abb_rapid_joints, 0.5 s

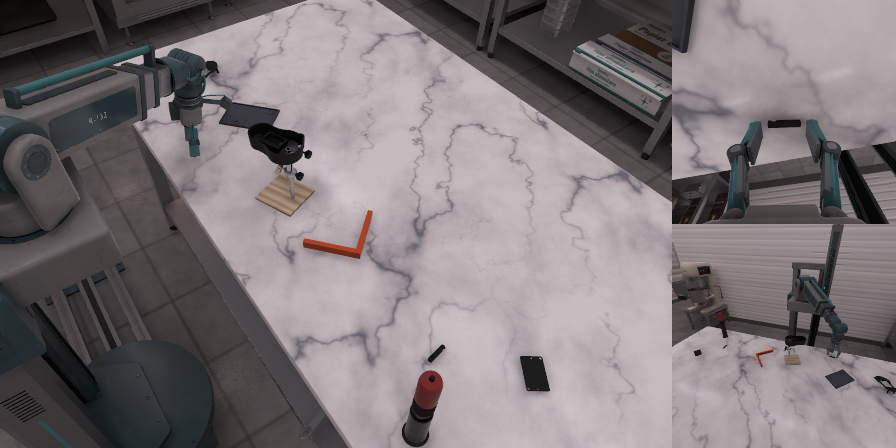R joints -35 72 36 36 6 -76 -133, 433 297 28, -13 4 -99, -24 -97 -1, 54. Torso joints 691. Base. Camera 137 -810 972, 36 54 -76, 83 -56 0
MoveAbsJ [-35.0,71.5,35.7,35.7,6.0,-76.4,-132.5], vmax, fine, tool0;
g_MoveTo 54.0;
Set_torso [691.4];
Set_base [0.0,0.0,0.0];

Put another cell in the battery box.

MoveAbsJ [-34.6,70.7,39.4,39.4,7.0,-76.8,-133.2], vmax, fine, tool0;
g_MoveTo 49.0;
Set_base [0.0,-0.2,0.0];
